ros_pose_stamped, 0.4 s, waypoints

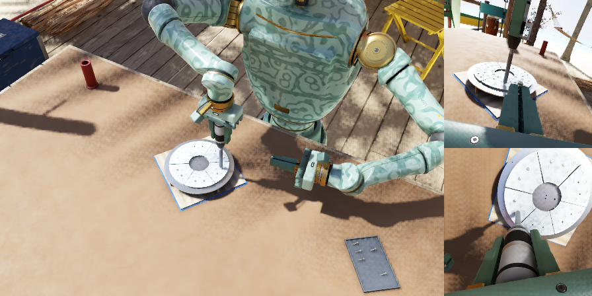R 511 -46 180, 0 1 -100, 1 -100 -1, 33. L 467 108 120, 15 -99 -7, -99 -15 1, 2. Base. Camera 1157 340 976, -57 -34 -75, -51 86 0
right_pose: {position: {x: 0.5105, y: -0.0460, z: 0.1799}, orientation: {x: -1.000, y: -0.004, z: 0.000, w: 0.003}}
right_gripper: {position: 0.0326}
left_pose: {position: {x: 0.4669, y: 0.1078, z: 0.1201}, orientation: {x: 0.556, y: -0.475, z: 0.516, w: 0.447}}
left_gripper: {position: 0.0025}
base: {forward: 0.0000, left: 0.0000, turn_left: 0.000}

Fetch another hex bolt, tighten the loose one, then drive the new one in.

right_pose: {position: {x: 0.5101, y: -0.0459, z: 0.1739}, orientation: {x: -1.000, y: -0.004, z: 0.000, w: 0.003}}
right_gripper: {position: 0.0226}
left_pose: {position: {x: 0.4666, y: 0.1078, z: 0.1201}, orientation: {x: 0.556, y: -0.475, z: 0.516, w: 0.447}}
left_gripper: {position: 0.0053}
